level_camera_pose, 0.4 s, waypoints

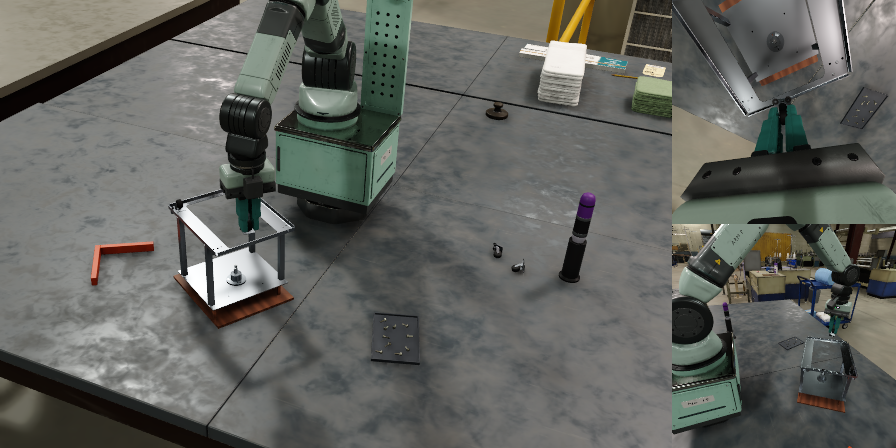R -137 789 1267, 0 100 0, 92 0 38, 11. Camera 1026, 2 53 85, 100 -4 0
R466697567500600500592500538011

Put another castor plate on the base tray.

R453701562500600500582500558000
